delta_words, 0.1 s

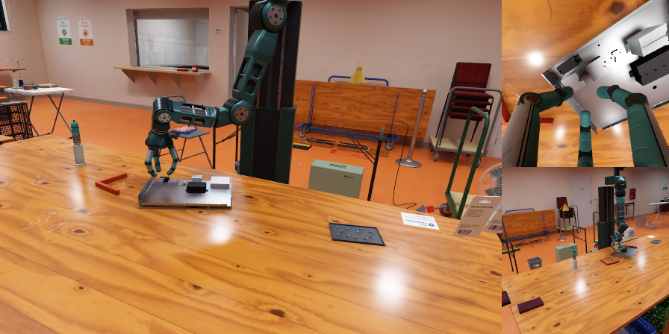R -315 417 1082, 1 100 -5, 52 -5 -85, 44, tips 0 -30 152, 26 15 153, -26 15 152. Base. Camera 494, 2 34 94, 100 -5 0

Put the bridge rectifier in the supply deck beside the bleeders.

R left 3 up 6 away 4 tipnear 2 cw 17 tipleft 2 close 1t500501501i500500500m500500500 B500500500
